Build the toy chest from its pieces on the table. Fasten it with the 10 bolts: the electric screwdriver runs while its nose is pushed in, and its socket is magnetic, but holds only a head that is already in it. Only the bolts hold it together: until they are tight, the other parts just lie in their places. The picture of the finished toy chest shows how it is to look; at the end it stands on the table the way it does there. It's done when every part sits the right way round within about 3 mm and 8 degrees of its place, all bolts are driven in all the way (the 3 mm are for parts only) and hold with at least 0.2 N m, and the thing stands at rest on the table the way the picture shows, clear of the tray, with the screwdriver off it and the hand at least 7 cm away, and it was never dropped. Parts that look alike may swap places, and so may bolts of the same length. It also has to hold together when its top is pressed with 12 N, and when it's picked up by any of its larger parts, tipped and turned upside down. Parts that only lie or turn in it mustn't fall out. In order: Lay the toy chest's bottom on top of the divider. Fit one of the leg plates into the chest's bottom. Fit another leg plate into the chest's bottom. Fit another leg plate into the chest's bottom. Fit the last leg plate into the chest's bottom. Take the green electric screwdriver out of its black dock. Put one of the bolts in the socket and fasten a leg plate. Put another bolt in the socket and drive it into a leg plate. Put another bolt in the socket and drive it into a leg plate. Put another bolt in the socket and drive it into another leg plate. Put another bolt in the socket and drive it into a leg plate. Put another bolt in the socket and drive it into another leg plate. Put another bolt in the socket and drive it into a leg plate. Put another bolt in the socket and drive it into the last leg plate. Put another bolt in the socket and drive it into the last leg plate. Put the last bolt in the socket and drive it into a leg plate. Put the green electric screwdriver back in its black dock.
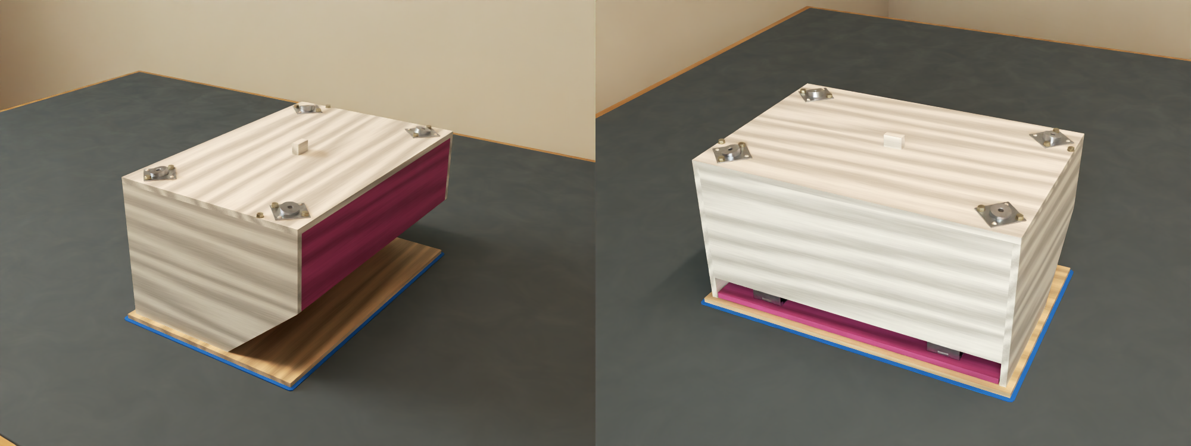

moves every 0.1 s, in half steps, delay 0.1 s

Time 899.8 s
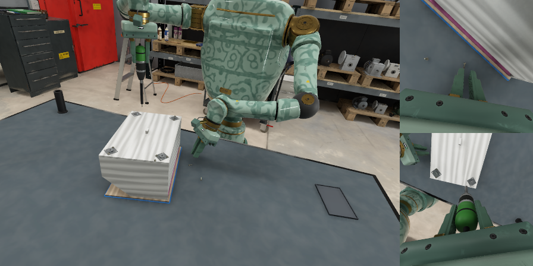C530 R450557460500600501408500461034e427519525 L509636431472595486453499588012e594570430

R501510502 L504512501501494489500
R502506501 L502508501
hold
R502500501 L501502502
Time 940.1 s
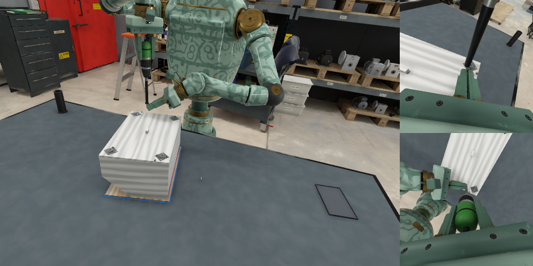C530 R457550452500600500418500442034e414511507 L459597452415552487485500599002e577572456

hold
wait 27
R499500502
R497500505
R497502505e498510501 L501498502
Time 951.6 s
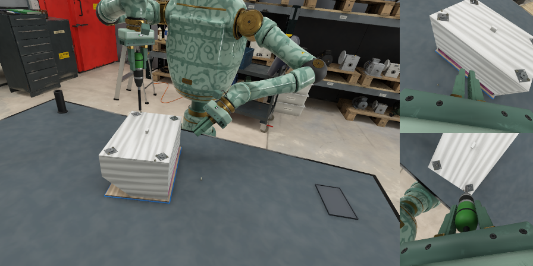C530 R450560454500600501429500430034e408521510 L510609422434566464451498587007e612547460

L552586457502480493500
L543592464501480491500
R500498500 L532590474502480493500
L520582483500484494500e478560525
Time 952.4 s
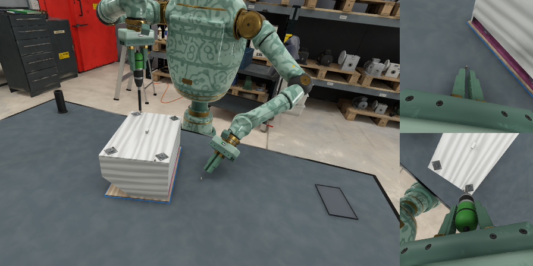C530 R450560454500600501429500430034e408521510 L521638412448572454434501575007e606563467

hold
hold
hold
hold
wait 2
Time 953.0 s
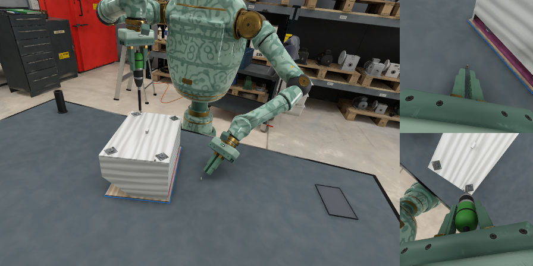C530 R450560454500600501429500430034e408521510 L521639412448572453434501575007e605564467

hold
hold
hold
hold
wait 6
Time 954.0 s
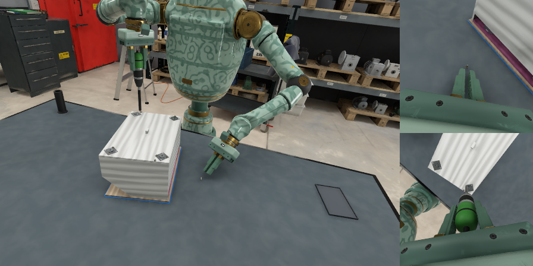C530 R450560454500600501429500430034e408521510 L521639412448572453434501575007e605564467

hold
hold
hold
hold
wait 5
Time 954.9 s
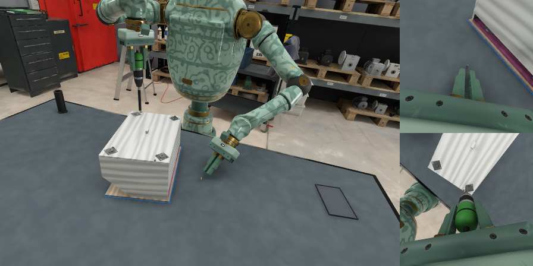C530 R450560454500600501429500430034e408521510 L521639412448572453434501575007e605564467

hold
hold
hold
hold
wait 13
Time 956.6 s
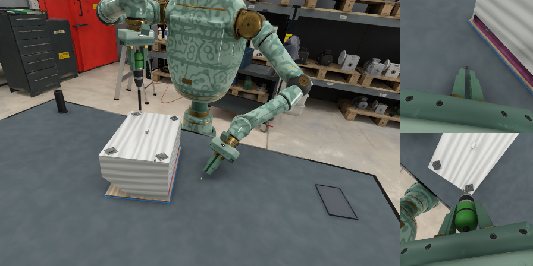C530 R450560454500600501429500430034e408521510 L521639412448572453434501575007e605564467

hold
hold
hold
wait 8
R500500500 L495500497
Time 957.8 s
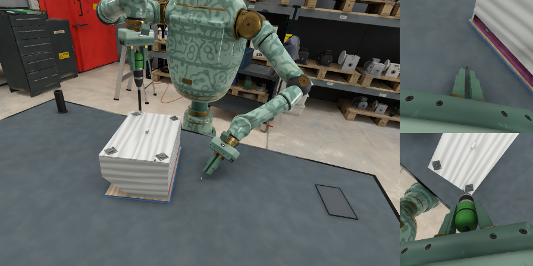C530 R450560454500600501429500430034e408521510 L521639412448572453434501575007e605564467

R498504501 L491502492
L488504489
R499502502 L486506490
R501500502 L487508491
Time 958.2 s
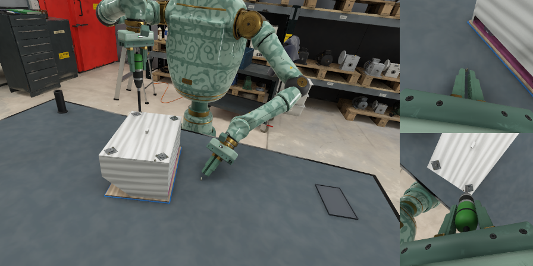C530 R449561454500600501429500430034e408522510 L519640410448572453434501575007e603565466

R501500502 L492510494
L496510495
R501500502 L499510498
R500500500 L499510502
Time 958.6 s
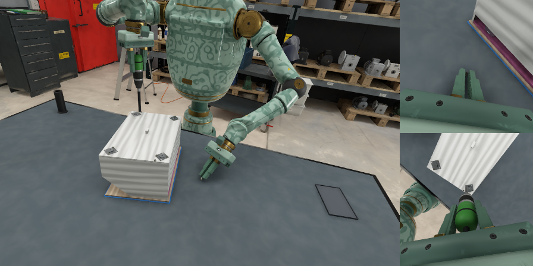C530 R450562454500600501429500430034e408522510 L518642409448572453434501575007e601567465

L499508504
L501504502
hold
hold
R501498502 L501500502500498500493
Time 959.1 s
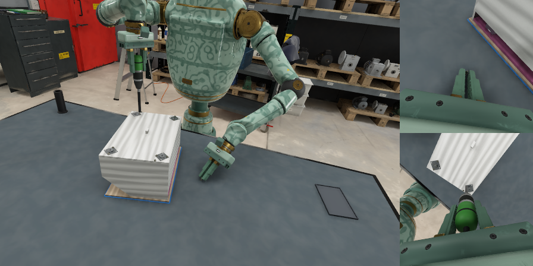C530 R449562454500600501429501430034e408522510 L517644409448572453434501575007e600567465

hold
hold
L500498500
hold
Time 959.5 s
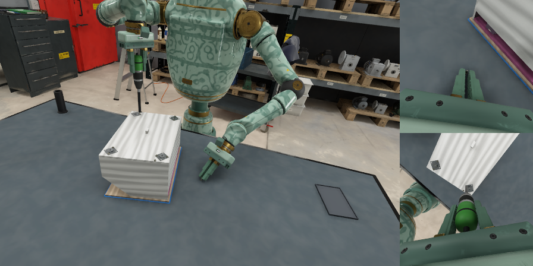C530 R449562454500600501429500430034e408523510 L517644410448572453433501574001e600568466

hold
hold
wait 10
R501502502
R501508502 L502498501501502498500
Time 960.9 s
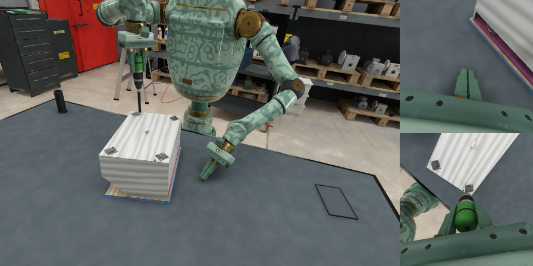C530 R449562454500600501429500430034e408523510 L517644409448572453433501574002e600568466

R501510502 L503498503503502497500
R500508500e504516499 L504498505505500494500
R500510500 L504498507506500492500
R500512500 L506498506508500491500
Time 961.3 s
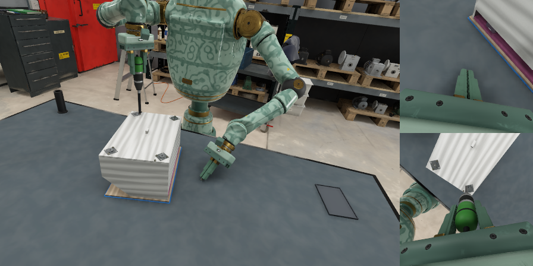C530 R450564454500600501429500430034e408525510 L518643410451575456434501575002e600566464

L506498506509500489500
L509496508510500486500
L509496510514500485500
L510496512516500485500
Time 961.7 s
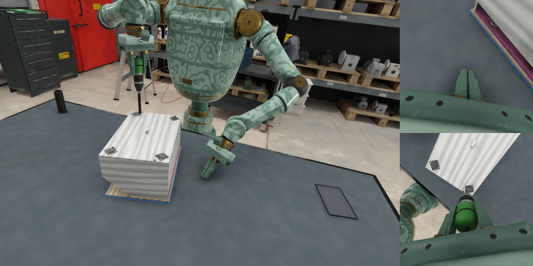C530 R450564454500600501429500430034e408525510 L520643412457581460434501575002e600562460

L512496513516500483500
L514498512517500480500
L512498513519500480500
L510496514519500480500
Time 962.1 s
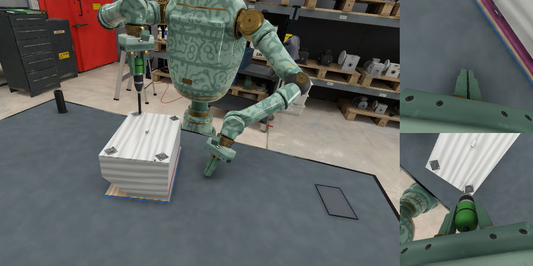C530 R450565454500600501429500430034e408525510 L523642415470591472434501575002e598559456

L512496513520500477500
L515498514520500477500
L515498514522500475500
L515498516522500475500
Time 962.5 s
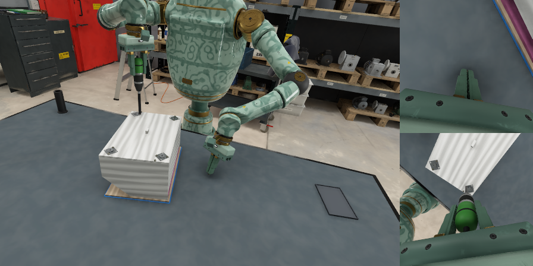C530 R450565454500600501429500430034e408526510 L526642417483597484434501575002e594558452

L515498516522500475500
L515498516522500475500
L515498516523500474500
L515500516523500474500
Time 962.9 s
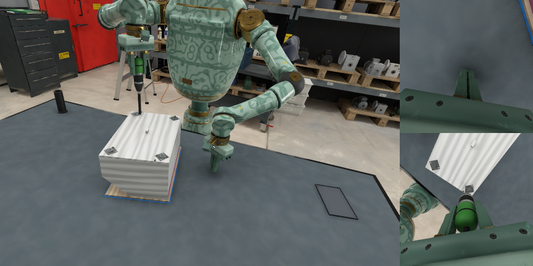C530 R450565454500600501429500430034e408526510 L529641421504600502434501575002e587558449

L515502516522500475500
L515502514522500475500
L515502514520500475500
L515500516520500477500
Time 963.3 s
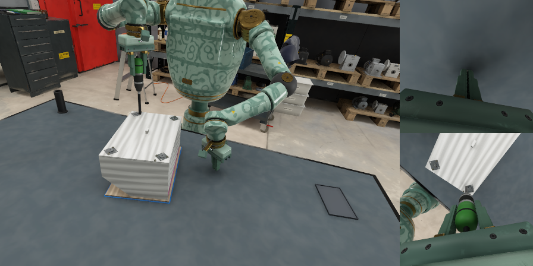C530 R450565454500600501429500430034e409526510 L532641424520597516434501575002e578559446

L515500514520500477500
L513502515518500478500
L510502514517500480500
L512502513517500480500
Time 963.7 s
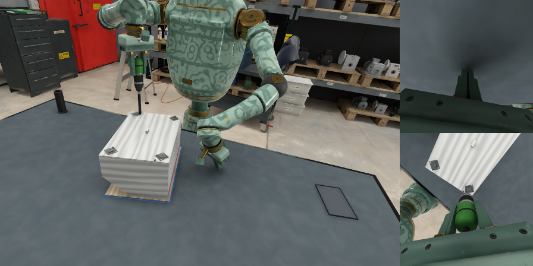C530 R450565454500600501429500430034e409526510 L535642427535589529434501575002e570561445

L512502511515500481500
L512502511514500483500
L510502512512500486500
L509502510510500486500
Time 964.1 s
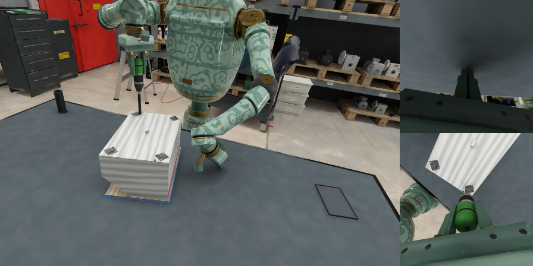C530 R450565454500600501429501430034e409526510 L538642430546580539434501575002e562562445

L507502508511500488500
L506500506510500491500
L506500505506500492500
L505500503504500493500
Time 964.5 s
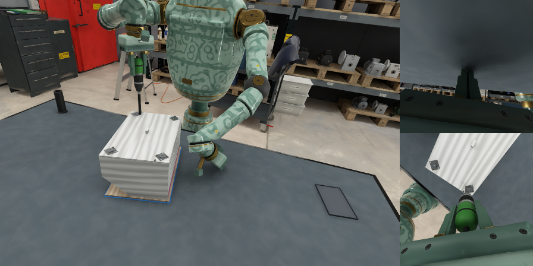C530 R450565454500600501429501430034e409526510 L539643431552573545434501575002e557564446

L503500503
L501500502501502498500
hold
L500500500502500499500
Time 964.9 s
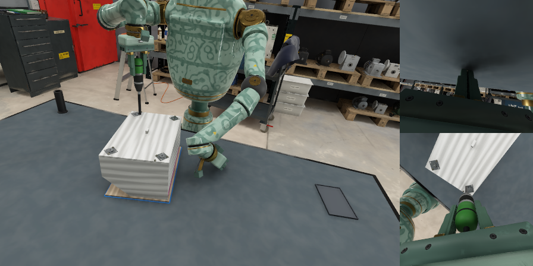C530 R450565454500600501429500430034e409526510 L539643432555570546435501576002e555564446

hold
hold
hold
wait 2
R501506502
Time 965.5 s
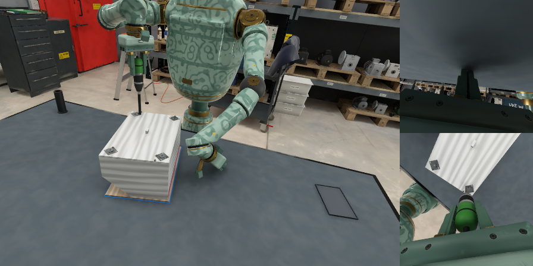C530 R450565454500600501429500430034e409526510 L539643431554570546435501576002e555564446

R501510502
hold
R500508500
R500508500
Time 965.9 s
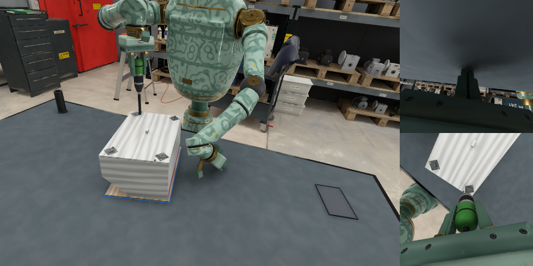C530 R450565454500600501429500430034e408526510 L540643431554570546435501576002e555564446

hold
hold
hold
hold
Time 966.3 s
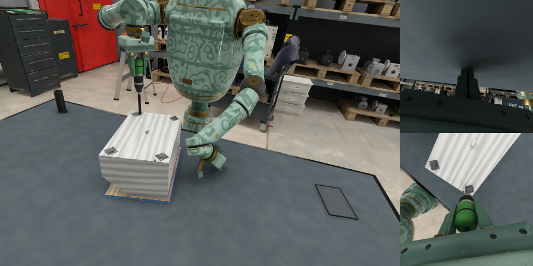C530 R450565454500600501429500430034e409526510 L540643431554570546435501576002e555564446

hold
hold
hold
hold
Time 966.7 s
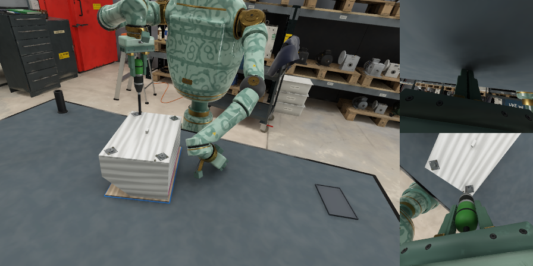C530 R450566454500600501429500429035e409526510 L540643431554570546435501576002e555564446

hold
R500502500
R501496502
R501488502
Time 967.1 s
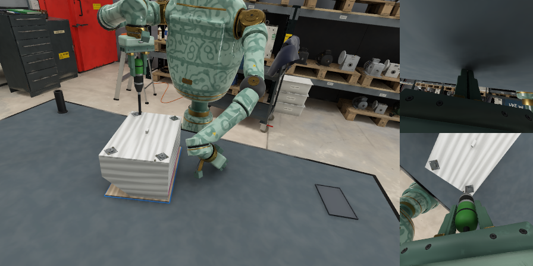C530 R450565454500600501429500430035e409526510 L539643431555570546435501576002e555564446

R501482502
R501466502
R501454502
R500454500
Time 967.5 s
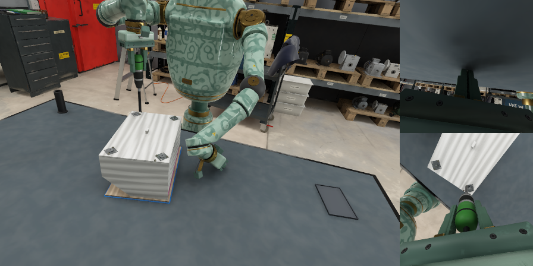C530 R450559454500600501429501430035e408521510 L539643431555570546435501576002e555564446

R500464500
R501476502
hold
hold
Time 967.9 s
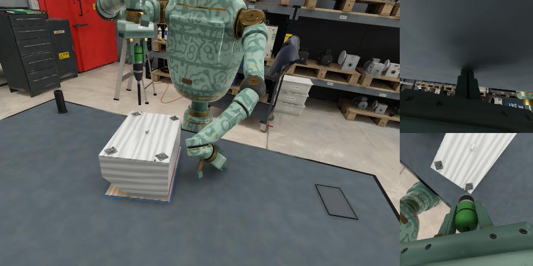C530 R450554454500600501429500430035e408516510 L539643431555570546435501576002e555564446

hold
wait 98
L501498502500500500515
L501498502500500500507
hold
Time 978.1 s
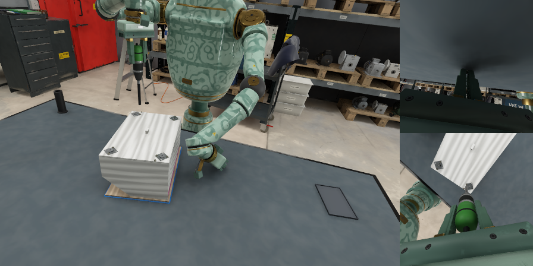C530 R450554454500600501429500430035e408517510 L539643431555570546435501576017e555564446

L500500500
hold
hold
L501494502
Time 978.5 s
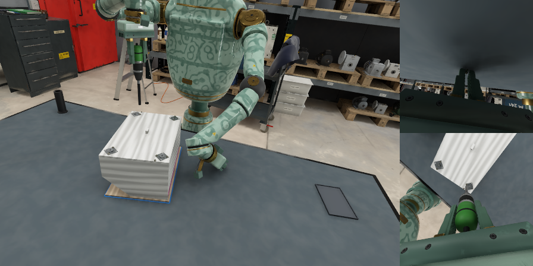C530 R450554454500600501429500430035e408517510 L539643431555570546435501576008e554564446

L501484502
L501480502496496499500
L500484500489490497500
L500490500482482497500
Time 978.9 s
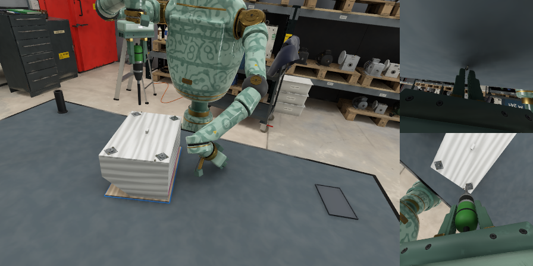C530 R450554454500600501429500430035e408517510 L539640432554571545432504573008e558562445

L500496500478478496500
L500500500475474495500
L500500500473472494500
L500500500473470494500
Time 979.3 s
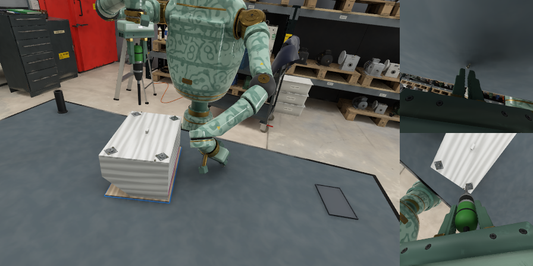C530 R450554454500600501429501430035e408517510 L539639432549576542422517560008e565560444

L500500500474470496500
L501500502476470497500
L501500502476470497500
L500500500476470497500
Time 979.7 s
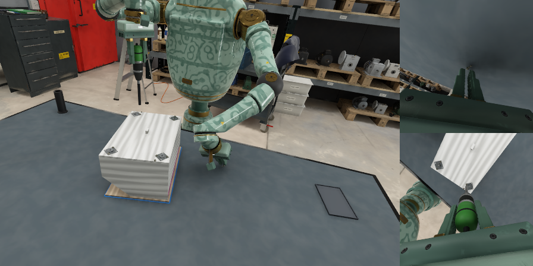C530 R450554454500600501429501430035e408517510 L539639432543582537412529537008e571558443

L500500500479470498500
L501500502479468498500
L501500502479468498500
L500500500479468500500
